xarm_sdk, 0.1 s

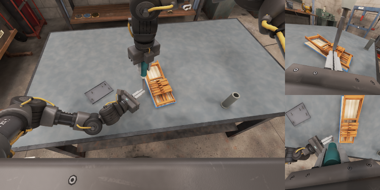R 511 -6 259, 1 0 -100, 51 -86 0, 35. L 505 2 94, 70 -69 -18, -70 -71 1, 2. Base. Head 0 58. Camera 119 0 682, 53 0 -85, 0 -100 0
right.set_servo_cartesian([511.4, -5.9, 259.3, 179.9, -0.6, 30.4])
right.set_gripper_position(267)
left.set_servo_cartesian([504.9, 1.7, 94.0, 178.3, -79.7, -43.1])
left.set_gripper_position(13)
base.move(0.0, 0.0, 0.0)
head.move(-0.1, 58.0)

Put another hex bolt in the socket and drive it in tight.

right.set_servo_cartesian([511.2, -5.9, 260.1, 179.9, -0.7, 30.4])
right.set_gripper_position(0)
left.set_servo_cartesian([503.0, 2.8, 96.8, 179.3, -80.0, -44.1])
left.set_gripper_position(1)
